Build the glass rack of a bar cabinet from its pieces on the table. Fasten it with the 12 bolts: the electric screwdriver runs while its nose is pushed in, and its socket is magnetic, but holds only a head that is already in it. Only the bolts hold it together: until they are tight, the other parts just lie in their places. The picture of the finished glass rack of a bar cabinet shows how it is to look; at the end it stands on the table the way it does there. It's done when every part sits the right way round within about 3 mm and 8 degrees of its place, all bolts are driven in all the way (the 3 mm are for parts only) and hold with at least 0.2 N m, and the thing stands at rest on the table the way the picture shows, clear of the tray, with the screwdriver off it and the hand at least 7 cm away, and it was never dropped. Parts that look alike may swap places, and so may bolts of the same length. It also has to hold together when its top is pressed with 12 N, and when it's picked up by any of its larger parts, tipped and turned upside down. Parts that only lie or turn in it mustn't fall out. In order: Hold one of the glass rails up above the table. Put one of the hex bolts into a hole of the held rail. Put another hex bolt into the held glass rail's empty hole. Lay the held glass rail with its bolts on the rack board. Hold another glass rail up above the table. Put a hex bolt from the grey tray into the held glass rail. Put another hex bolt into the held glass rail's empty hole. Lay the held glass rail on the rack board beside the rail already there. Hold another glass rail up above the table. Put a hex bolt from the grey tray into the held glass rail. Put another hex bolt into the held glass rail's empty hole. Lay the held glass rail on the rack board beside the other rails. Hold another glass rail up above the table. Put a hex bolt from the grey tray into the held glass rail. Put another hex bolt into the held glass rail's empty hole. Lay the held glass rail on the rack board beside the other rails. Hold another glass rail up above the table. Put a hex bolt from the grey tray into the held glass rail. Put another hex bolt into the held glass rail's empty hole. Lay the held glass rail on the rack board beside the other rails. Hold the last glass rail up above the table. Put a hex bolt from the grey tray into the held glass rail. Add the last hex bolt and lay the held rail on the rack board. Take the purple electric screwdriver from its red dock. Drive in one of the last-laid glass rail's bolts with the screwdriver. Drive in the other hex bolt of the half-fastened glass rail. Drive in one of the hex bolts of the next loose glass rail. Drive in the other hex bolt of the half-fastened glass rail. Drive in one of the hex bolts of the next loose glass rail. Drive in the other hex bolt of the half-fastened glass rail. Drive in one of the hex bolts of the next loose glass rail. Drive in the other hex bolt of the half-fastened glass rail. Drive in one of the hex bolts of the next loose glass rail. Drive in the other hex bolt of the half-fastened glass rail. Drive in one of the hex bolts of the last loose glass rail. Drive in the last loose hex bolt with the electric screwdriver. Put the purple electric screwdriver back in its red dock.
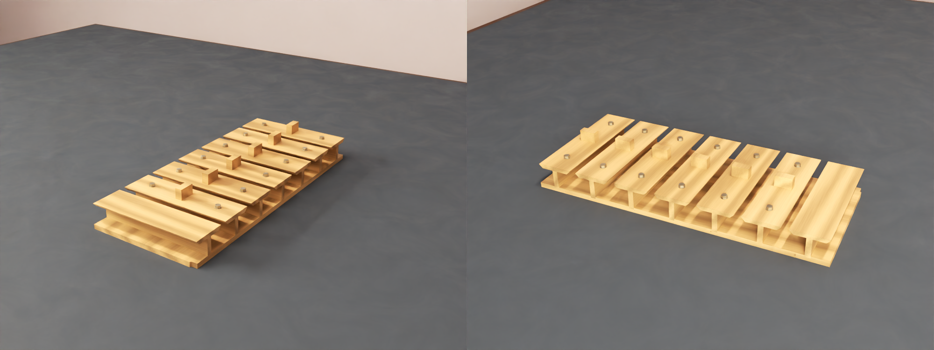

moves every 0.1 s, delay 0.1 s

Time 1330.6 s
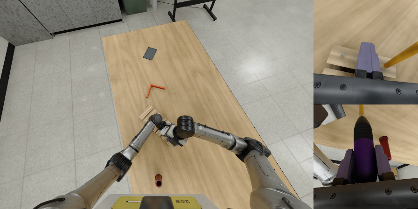C569 R525665257480594472583501444031e610638245 L534701267573542446441500420000e456658227 E500569

R500503500
hold
hold
hold
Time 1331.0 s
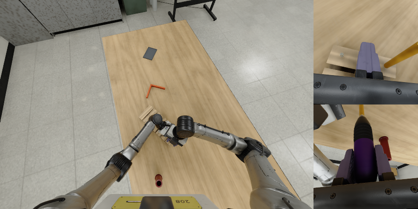C569 R525665257480594472583501444031e610638245 L534701267573542446441500420000e456658227 E500569

hold
hold
R500503500
hold
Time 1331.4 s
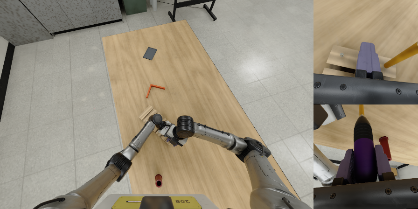C569 R525665257480594472583501444031e610638245 L534701267573542446441500420000e456658227 E500569

R500503499
hold
hold
R500503500
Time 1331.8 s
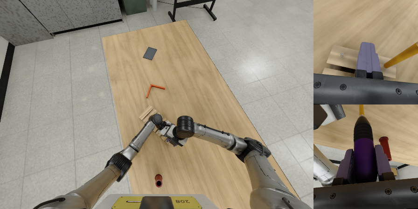C569 R525665257480594472583501444031e610638244 L534701267573542446441500420000e456658227 E500569

hold
hold
hold
R499503500
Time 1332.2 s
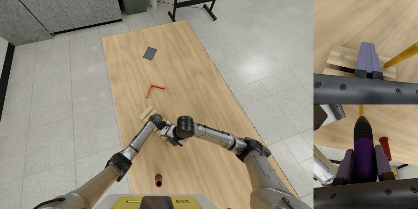C569 R525666257480594472583501444031e610638244 L534701267573542446441500420000e456658227 E500569

hold
hold
R500502501
hold
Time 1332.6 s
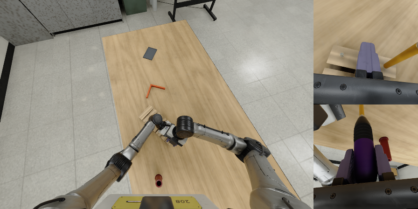C569 R524666257480594472583501444031e609638245 L534701267573542446441500420000e456658227 E500569

hold
R500503500
hold
R500503500
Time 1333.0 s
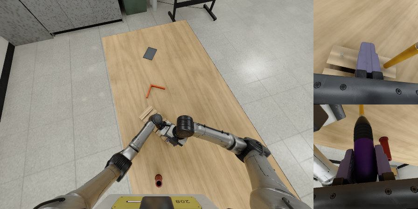C569 R525666258480594471583501444031e609638245 L534701267573542446441500420000e456658227 E500569

R500503500
R499503499
hold
hold
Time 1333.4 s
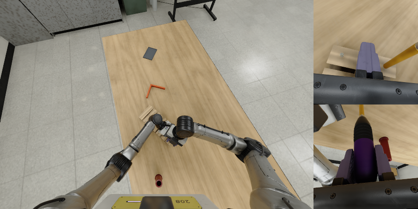C569 R524666257480594472583501444031e609638244 L534701267573542446441500420000e456658227 E500569

R500503500
hold
hold
R499503500
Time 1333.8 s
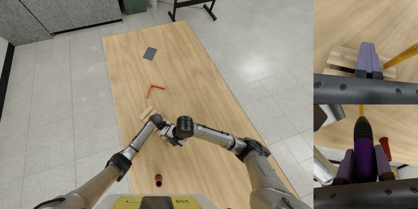C569 R524666257480594472583501445031e609638244 L534701267573542446441500420000e456658227 E500569

hold
hold
hold
hold
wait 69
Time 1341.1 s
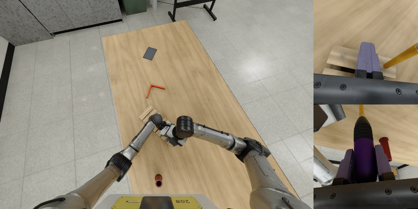C569 R524666257480594472583501444031e609638244 L534701267573542446441500420000e456658227 E500569

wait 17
R500501500
R500500500
R502496500
R504493499
R509490498
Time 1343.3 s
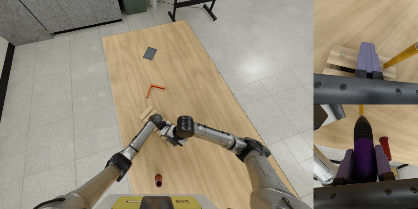C569 R525665257480594472583501444031e610638244 L534701267573542446441500420000e457658227 E500569

R514488497501500500500
R521491498501500502500
R528495501502500503500
R532498506502500503500
